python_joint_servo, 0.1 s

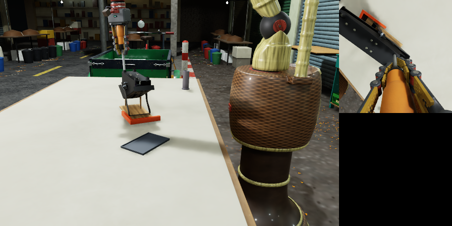R joints -1 30 17 71 0 66 116, 709 9 267, -6 0 -100, 90 -42 -6, 25. Torso joints 215. Base. Camera 455 1289 400, 3 -95 -31, -100 -3 1
arm.servo_j([-0.010, 0.524, 0.289, 1.239, 0.009, 1.146, 2.016])
arm.gripper.move(0.025)
torso.move(0.215)
base.move(0.000, 0.000, 0.000)

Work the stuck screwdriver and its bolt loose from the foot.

arm.servo_j([-0.005, 0.527, 0.284, 1.233, 0.023, 1.163, 2.004])
arm.gripper.move(0.006)
